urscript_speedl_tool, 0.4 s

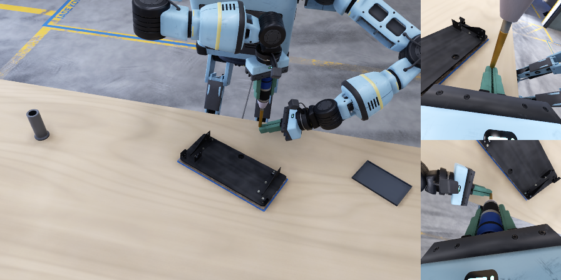R 162 752 912, 2 100 0, -93 2 -37, 36. L 176 901 912, -85 48 19, 22 0 97, 1. Base. Camera 959, 0 72 69, 100 -1 0

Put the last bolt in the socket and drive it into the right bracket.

speedl(in_tool([-0.001, -0.002, 0.001, -0.01, 0.00, 0.08]), a=5) # right
rq_move(255) # right
speedl(in_tool([0.000, 0.000, 0.000, 0.00, 0.00, 0.00]), a=5) # left
rq_move(249) # left
set_base([0.000, 0.000, 0.000])
